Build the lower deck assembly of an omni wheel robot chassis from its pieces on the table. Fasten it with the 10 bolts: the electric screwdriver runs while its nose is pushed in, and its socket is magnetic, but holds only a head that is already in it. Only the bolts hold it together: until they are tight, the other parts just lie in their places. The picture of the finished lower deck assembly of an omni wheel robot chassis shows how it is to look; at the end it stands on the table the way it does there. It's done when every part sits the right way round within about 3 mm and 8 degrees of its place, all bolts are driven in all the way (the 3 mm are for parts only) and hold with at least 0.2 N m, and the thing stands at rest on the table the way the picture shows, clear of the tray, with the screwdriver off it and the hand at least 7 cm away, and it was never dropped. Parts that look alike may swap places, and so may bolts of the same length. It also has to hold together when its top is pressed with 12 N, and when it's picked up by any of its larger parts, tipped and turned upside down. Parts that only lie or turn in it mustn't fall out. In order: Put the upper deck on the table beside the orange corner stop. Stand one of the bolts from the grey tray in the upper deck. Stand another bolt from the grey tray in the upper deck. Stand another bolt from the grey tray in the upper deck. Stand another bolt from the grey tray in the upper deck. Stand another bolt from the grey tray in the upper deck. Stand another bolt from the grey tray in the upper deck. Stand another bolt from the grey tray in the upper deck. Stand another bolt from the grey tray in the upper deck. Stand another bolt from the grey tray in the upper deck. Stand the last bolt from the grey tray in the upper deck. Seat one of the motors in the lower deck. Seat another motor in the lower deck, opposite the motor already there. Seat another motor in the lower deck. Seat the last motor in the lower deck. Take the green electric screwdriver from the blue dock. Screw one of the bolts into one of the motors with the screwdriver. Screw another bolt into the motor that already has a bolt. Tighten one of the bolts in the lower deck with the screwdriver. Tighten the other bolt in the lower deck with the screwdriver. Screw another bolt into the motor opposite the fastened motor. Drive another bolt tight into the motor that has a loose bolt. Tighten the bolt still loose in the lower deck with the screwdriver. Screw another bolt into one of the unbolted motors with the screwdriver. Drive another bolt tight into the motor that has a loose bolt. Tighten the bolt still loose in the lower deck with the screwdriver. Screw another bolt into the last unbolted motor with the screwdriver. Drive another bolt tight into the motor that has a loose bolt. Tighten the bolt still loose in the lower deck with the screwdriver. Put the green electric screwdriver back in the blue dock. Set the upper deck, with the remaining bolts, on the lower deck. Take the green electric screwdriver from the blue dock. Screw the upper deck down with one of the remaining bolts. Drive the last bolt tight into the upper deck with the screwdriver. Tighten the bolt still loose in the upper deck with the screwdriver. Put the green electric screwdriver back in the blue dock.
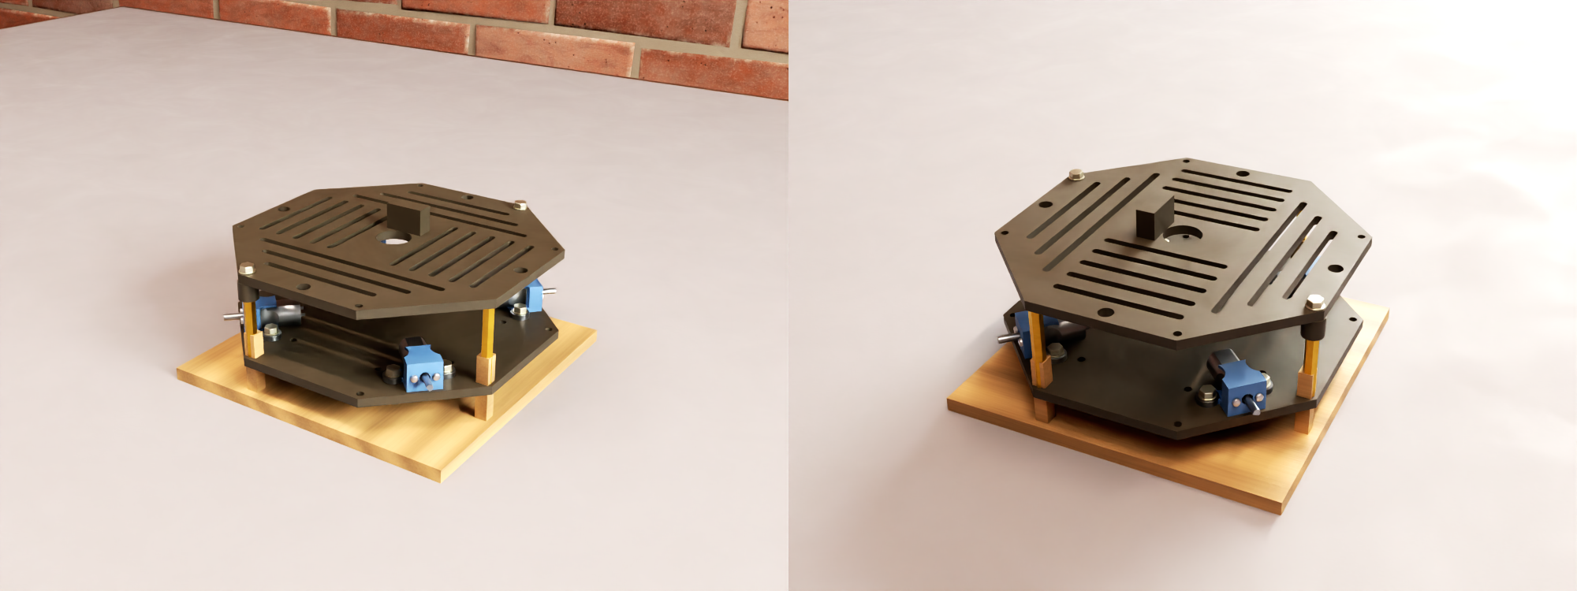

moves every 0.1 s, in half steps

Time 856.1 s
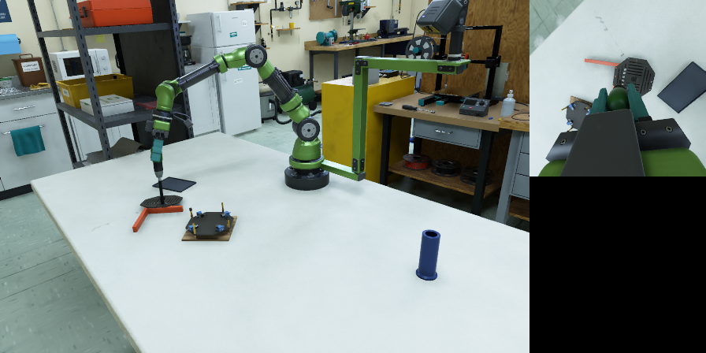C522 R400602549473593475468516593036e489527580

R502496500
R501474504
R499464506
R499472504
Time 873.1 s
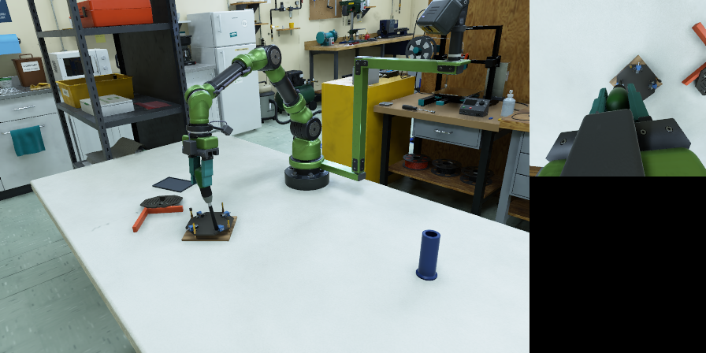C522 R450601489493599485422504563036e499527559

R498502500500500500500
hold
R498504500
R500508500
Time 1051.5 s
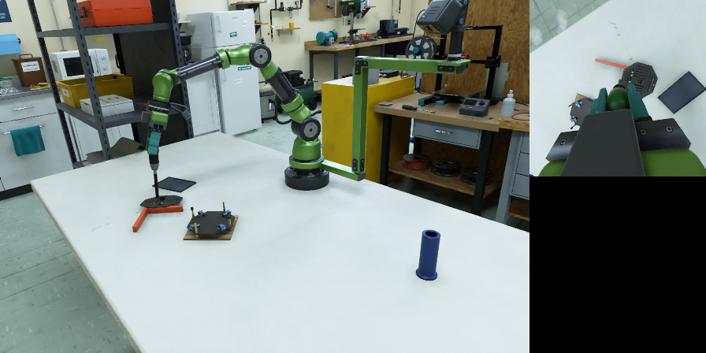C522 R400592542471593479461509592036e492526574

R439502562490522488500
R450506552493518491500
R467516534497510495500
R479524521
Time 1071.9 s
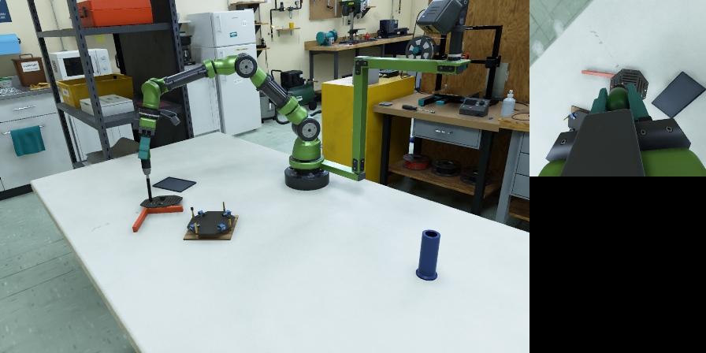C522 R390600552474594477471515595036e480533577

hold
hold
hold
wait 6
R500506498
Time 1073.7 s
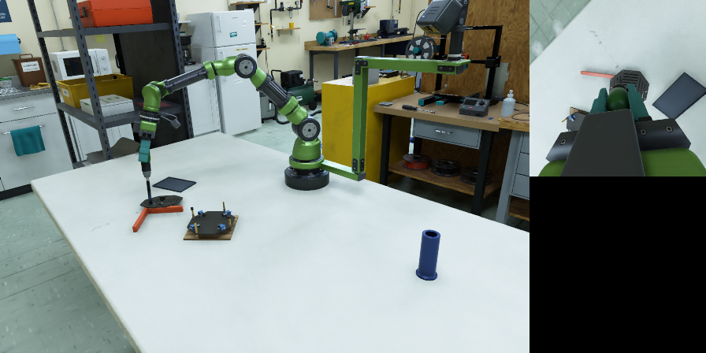C522 R390603551474594477471515595036e480534576

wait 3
R502502500
R502484502
R501468506
R499464506
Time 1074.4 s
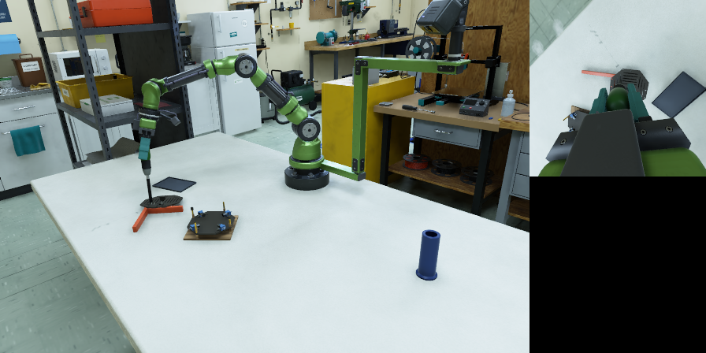C522 R390599552474594477471515595036e480533577

hold
hold
hold
R500498500
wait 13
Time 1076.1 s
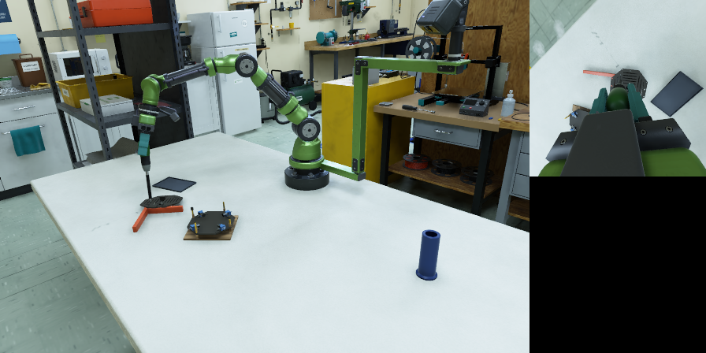C522 R390597552474594477471515595036e481533577

hold
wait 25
R505498497500498500500
R519496482500494500500
R534494462502490500500
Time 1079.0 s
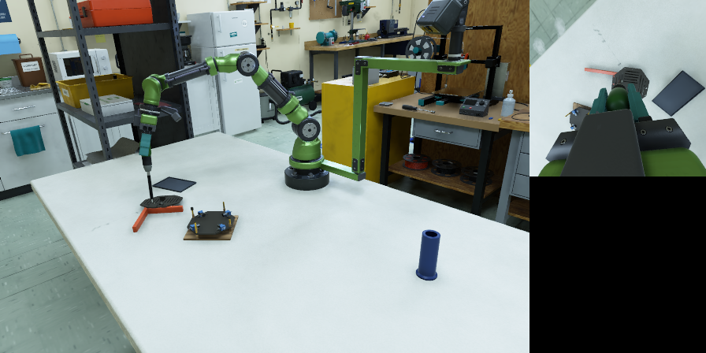C522 R391597550475594477469515594036e482532577

R546490444504480501500
R554486433504470501500
R560486430504464501500
R563488428504462501500
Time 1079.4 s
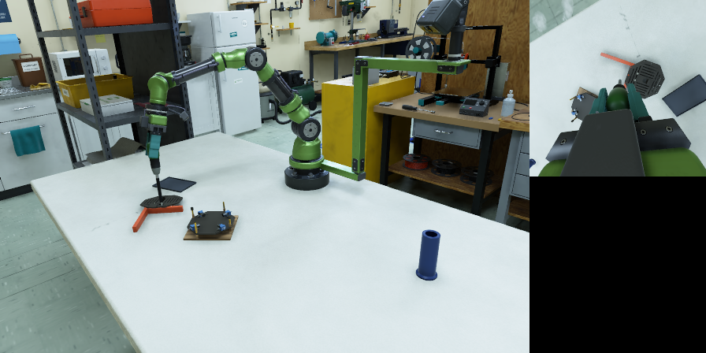C522 R404595535480595475448512585036e488528574

R565486426504464501500
R565484426504464501500
R567486425504464501500
R569486425502464500500
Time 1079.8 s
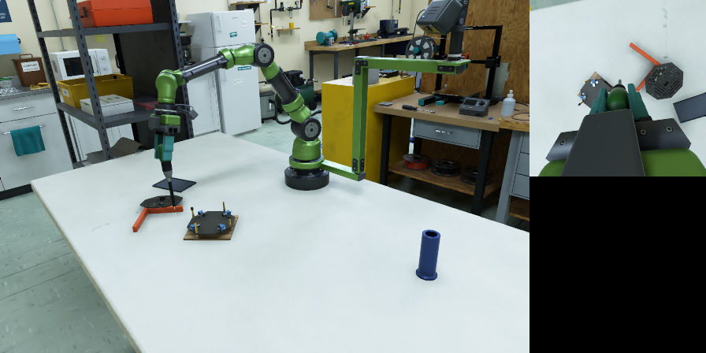C522 R418592518486595473427509568036e493526571

R571490427500464502500
R569492429500464502500
R559496438500470502500
R547502452500478502500
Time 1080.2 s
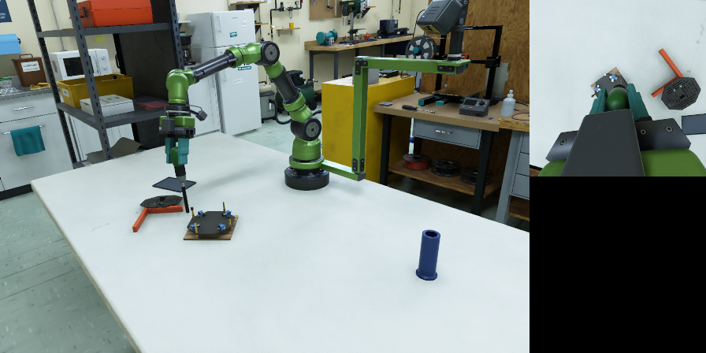C522 R432591504491595470413507549036e497524568

R528512470500488500500
R514518486
R505514495
R502504498
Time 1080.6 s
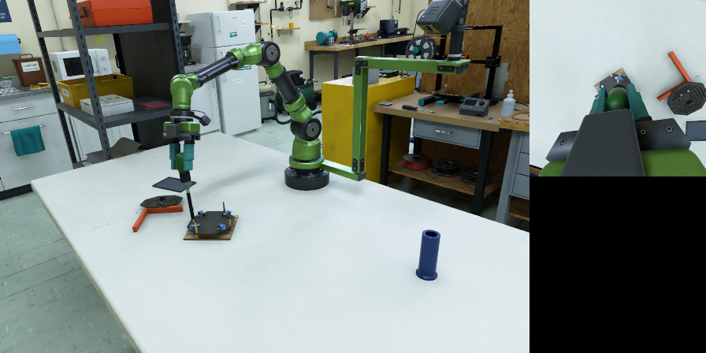C522 R435594501492595470411507546036e498524567

hold
hold
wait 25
R498502502
R496514501
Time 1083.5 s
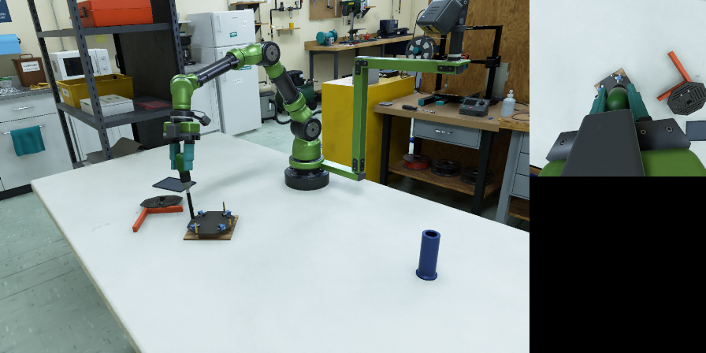C522 R435594501492595470411507546036e498524567

R495524503
R497516504
R500504502
hold
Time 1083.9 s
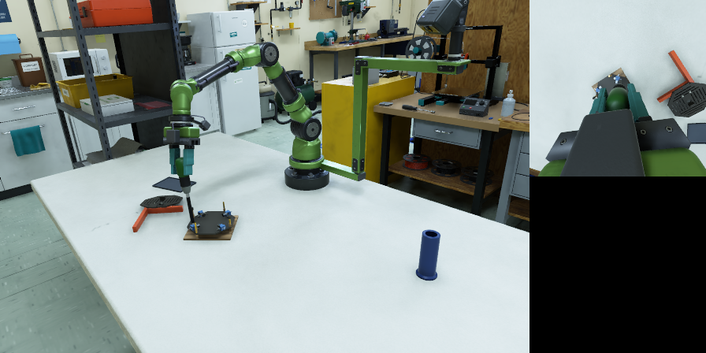C522 R434598502492595470411507546036e497525567

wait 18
R500500500
R500502500
R500506500
hold
hold
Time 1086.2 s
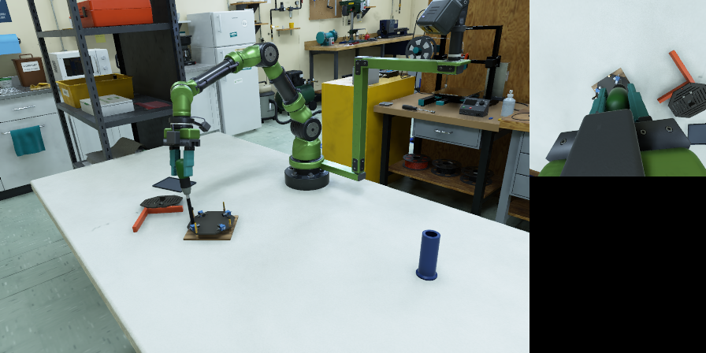C522 R434599502492595470411507546036e496525566

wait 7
R500500500
R500504500
R500508500
hold
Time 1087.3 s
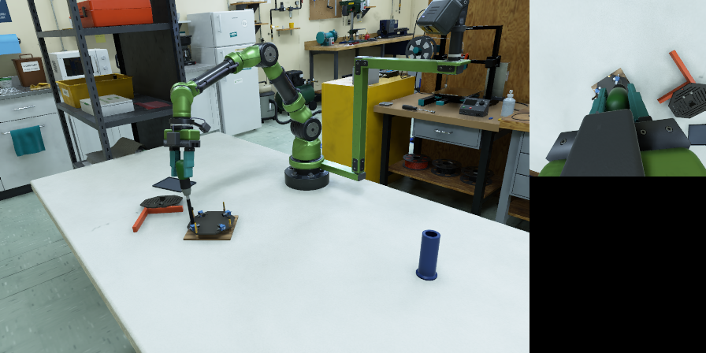C522 R434600501492595470411507546036e496525566

hold
hold
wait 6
R500502500
R500508500
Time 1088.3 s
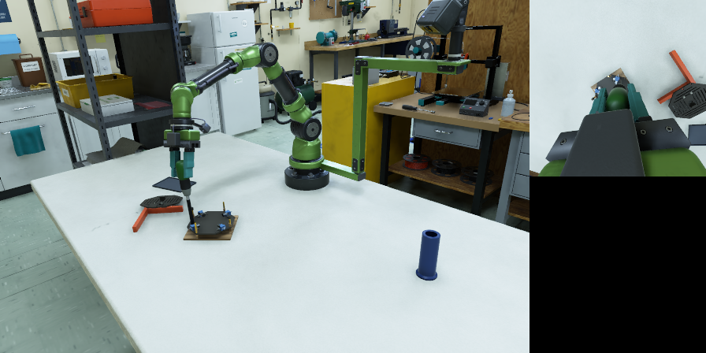C522 R434600501492595470411507546036e496525566

R500512500
R500512500
hold
hold
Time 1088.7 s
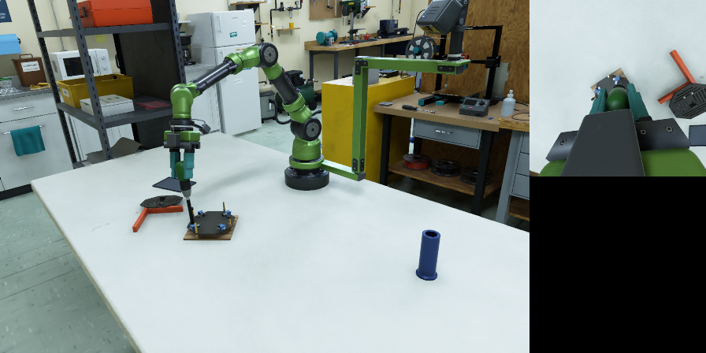C522 R434600501492595470411507546036e496525566

hold
hold
hold
R500508502
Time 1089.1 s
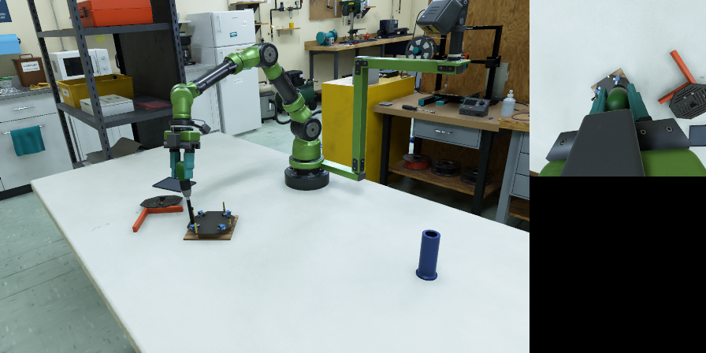C522 R434600501493595470411508546036e496525566

hold
hold
hold
hold
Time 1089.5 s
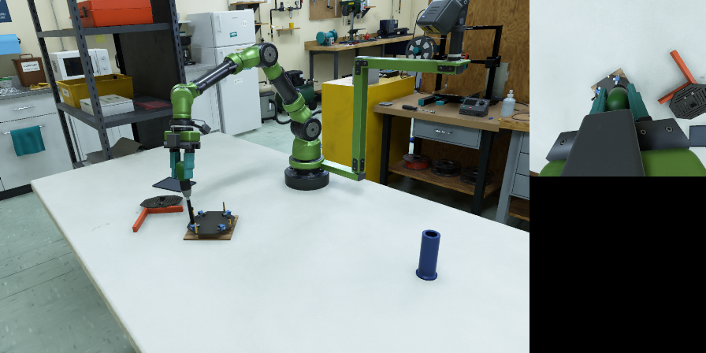C522 R434600502493595470411508546036e496525566

hold
hold
hold
hold
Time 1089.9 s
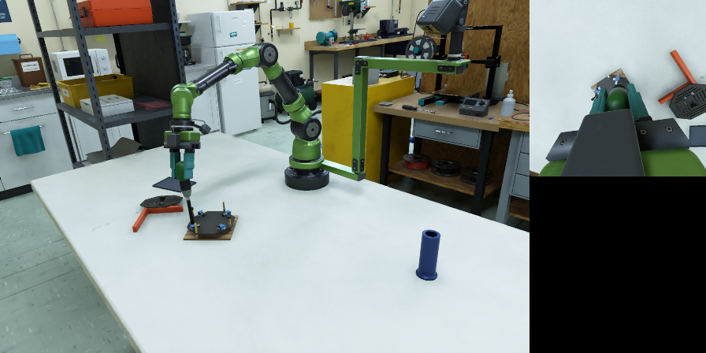C522 R434601501493595470411508546036e496525566

hold
hold
hold
hold
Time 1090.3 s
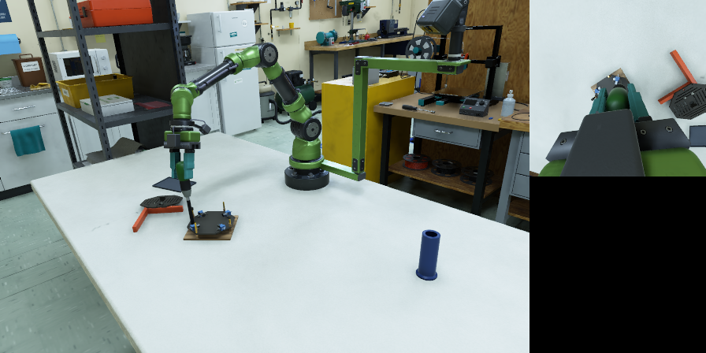C522 R434601501493595470411508546036e496525566

hold
hold
hold
hold
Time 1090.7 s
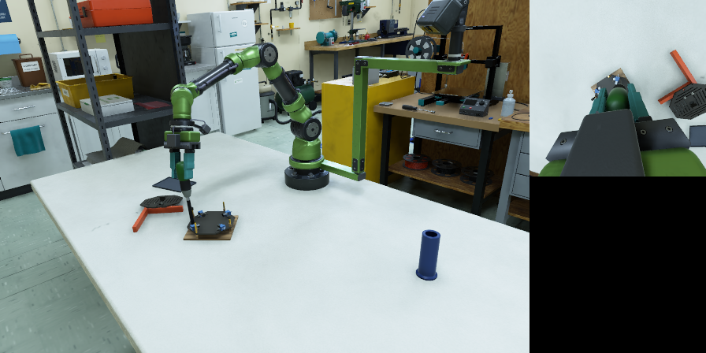C522 R434601502493595470411508546036e496525566

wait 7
R500510502
hold
R500510502
R500512502
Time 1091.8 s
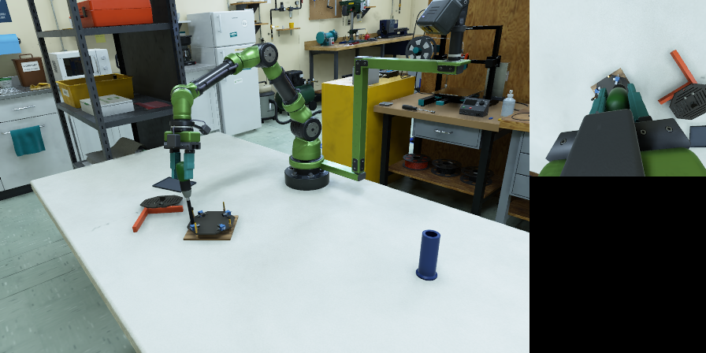C522 R434601502493595470411508546036e496525566

hold
R500512502
hold
hold
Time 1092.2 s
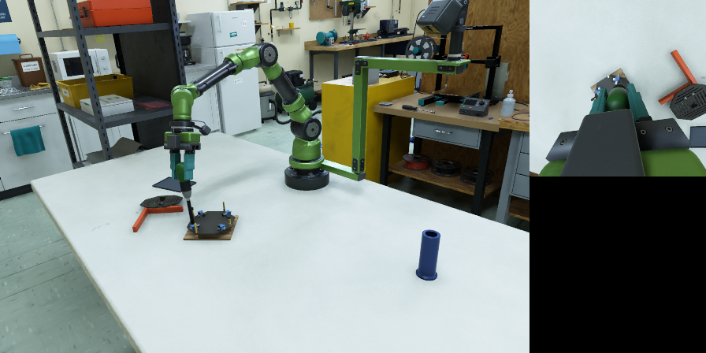C522 R434601502493595469411508546036e496525566

hold
hold
hold
hold
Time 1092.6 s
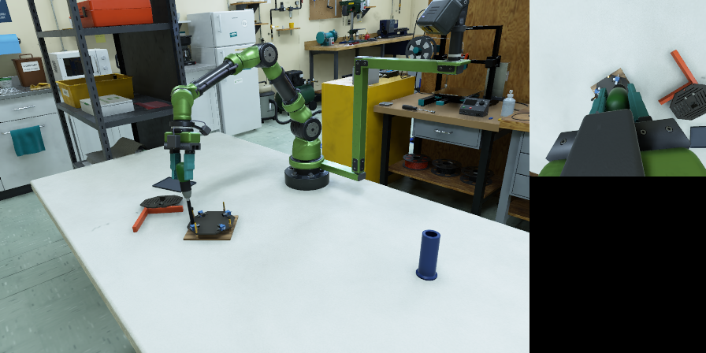C522 R434601502493595469411508546036e496525566

hold
hold
hold
hold
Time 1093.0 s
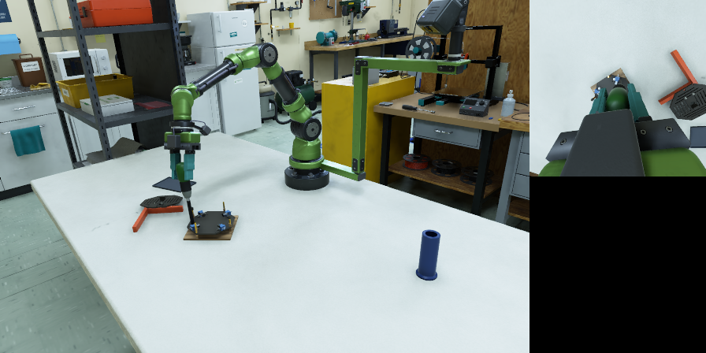C522 R434601502493595469411508546036e496525566

hold
hold
hold
hold
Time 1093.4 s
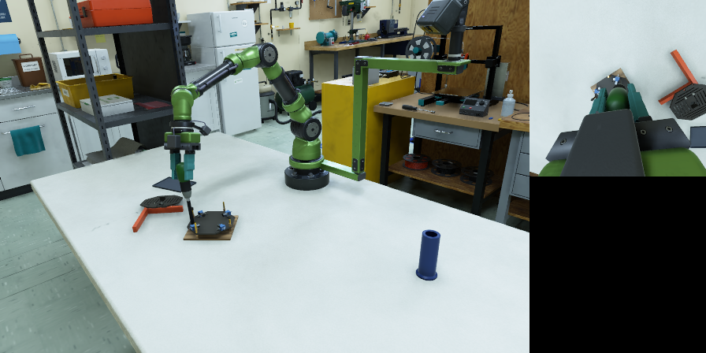C522 R434601502493595469411508546036e496525566

hold
hold
hold
hold
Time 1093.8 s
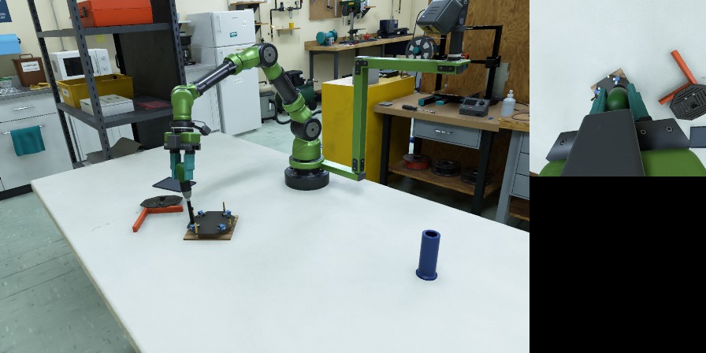C522 R434601502493595469411508546036e496525566

hold
hold
hold
hold
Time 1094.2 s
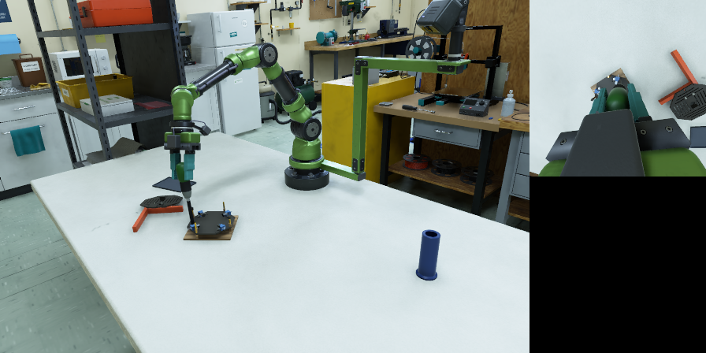C522 R434601502493595469411508546036e496525566

hold
R497504506498500498500
R492500511495500495500
R494500511495500495500
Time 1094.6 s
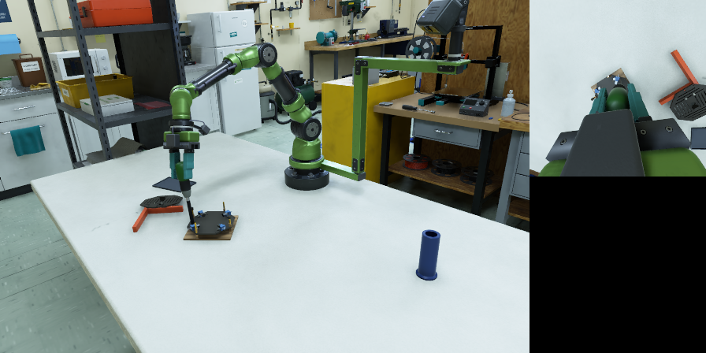C522 R433601503494594467411510545036e495525568

R497502506
hold
hold
R500504502
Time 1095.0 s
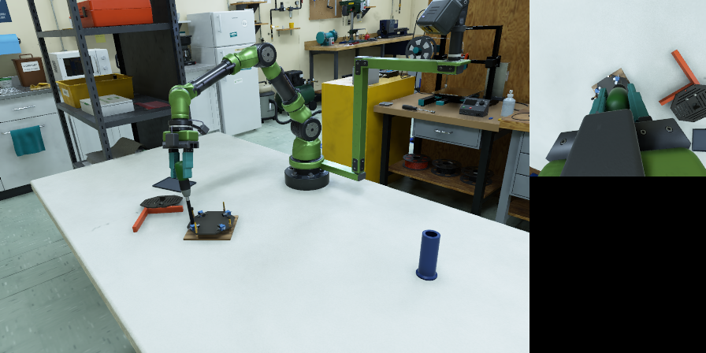C522 R433601503495594466412512545036e495525568

R500508502
R500512502
R500512502
hold
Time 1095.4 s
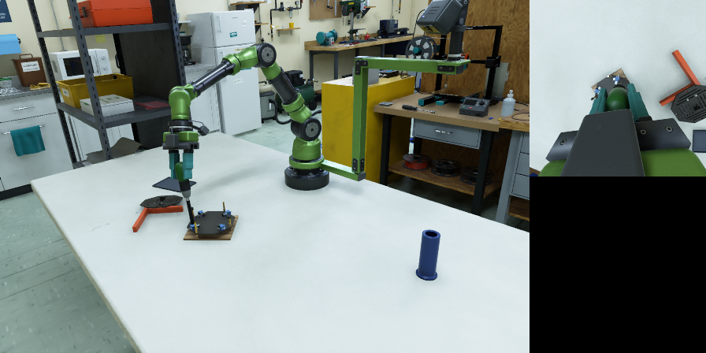C522 R433602503495594466411512545036e495526568

hold
hold
hold
hold
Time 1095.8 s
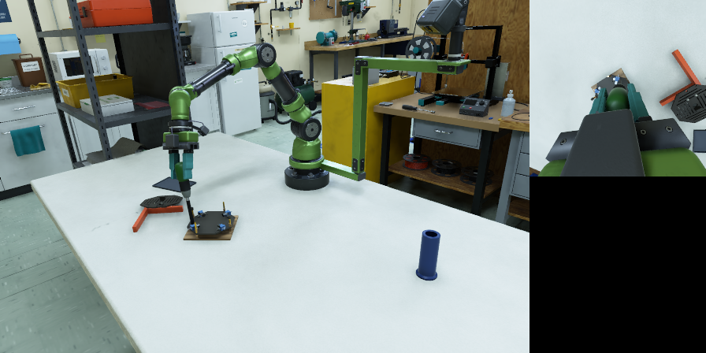C522 R433602503495594465412512545036e495526568

hold
hold
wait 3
R500502502
R500498502
